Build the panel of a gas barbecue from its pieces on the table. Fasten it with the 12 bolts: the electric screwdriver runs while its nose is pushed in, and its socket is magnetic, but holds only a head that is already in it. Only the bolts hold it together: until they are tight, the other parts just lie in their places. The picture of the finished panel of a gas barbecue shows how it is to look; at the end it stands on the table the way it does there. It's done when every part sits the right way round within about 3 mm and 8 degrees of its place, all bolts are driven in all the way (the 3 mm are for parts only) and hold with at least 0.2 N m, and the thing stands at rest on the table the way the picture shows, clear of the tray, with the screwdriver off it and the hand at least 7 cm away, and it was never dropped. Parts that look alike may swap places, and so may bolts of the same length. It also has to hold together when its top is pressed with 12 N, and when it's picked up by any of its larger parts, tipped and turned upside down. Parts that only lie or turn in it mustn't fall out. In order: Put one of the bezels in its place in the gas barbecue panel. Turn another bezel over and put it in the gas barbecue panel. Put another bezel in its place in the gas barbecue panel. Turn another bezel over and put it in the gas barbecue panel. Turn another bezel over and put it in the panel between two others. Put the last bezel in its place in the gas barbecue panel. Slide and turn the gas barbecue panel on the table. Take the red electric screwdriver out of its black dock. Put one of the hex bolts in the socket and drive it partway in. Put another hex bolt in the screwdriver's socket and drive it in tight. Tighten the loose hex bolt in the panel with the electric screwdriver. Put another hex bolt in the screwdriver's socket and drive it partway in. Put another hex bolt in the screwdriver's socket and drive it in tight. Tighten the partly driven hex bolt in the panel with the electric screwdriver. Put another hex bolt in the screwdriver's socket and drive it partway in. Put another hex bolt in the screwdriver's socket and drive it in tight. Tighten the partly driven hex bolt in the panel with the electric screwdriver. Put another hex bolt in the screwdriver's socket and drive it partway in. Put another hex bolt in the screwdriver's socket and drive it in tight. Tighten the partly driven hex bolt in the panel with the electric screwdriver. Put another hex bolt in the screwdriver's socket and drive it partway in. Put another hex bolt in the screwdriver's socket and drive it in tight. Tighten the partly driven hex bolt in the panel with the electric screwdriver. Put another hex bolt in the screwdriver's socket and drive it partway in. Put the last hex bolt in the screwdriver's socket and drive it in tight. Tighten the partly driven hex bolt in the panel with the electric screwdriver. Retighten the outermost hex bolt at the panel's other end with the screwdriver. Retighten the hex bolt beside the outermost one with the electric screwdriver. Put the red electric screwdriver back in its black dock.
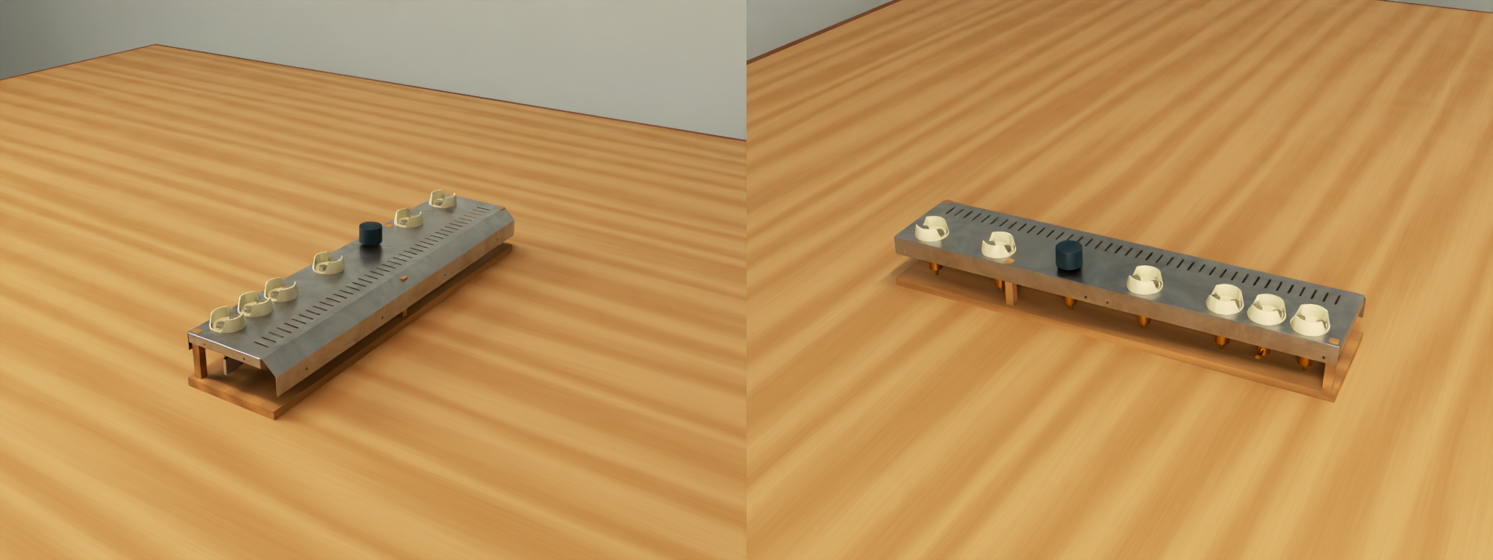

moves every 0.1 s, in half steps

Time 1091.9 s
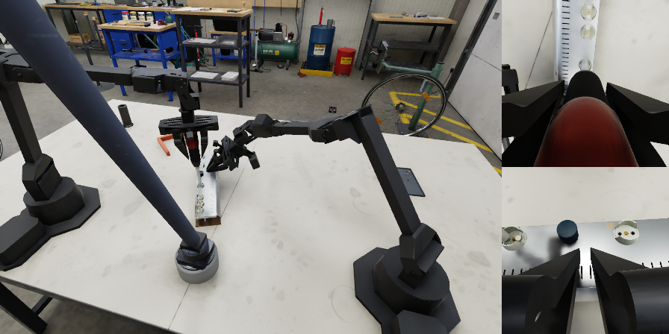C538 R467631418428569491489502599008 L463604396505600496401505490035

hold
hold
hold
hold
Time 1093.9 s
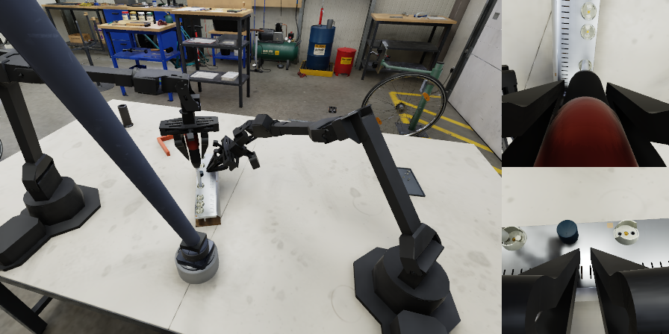C538 R467631418428569491489502599008 L463605396505600496401504490035

L496512498
hold
hold
L496510498
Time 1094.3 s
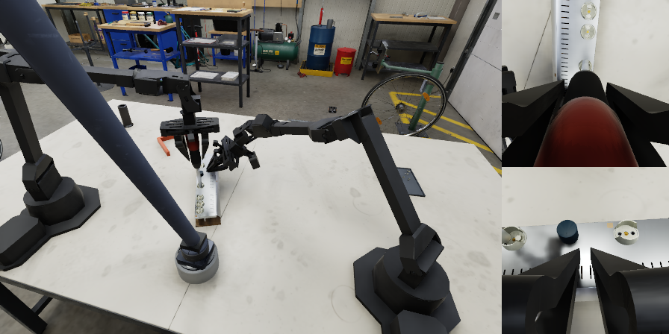C538 R467631418428569491489502599008 L463606396504600496401504490035

L497512500
hold
L496512501
L496512501
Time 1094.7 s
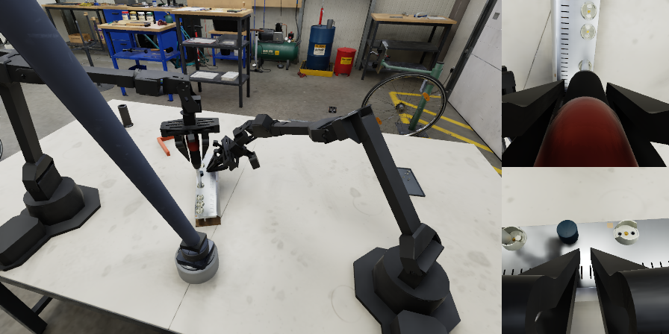C538 R467631418428569491489502599008 L463606396504600495401504490035

hold
hold
hold
hold
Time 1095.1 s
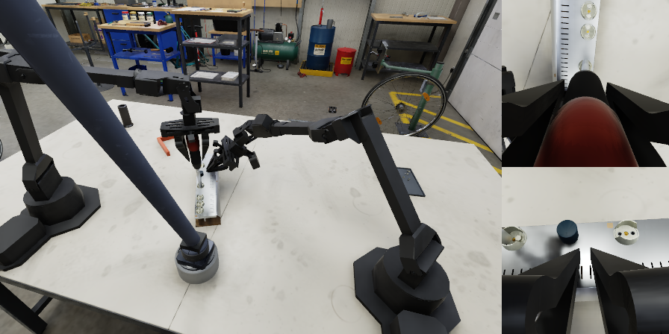C538 R467631418428569491489502599008 L463606396504600495401504490035

hold
hold
hold
hold
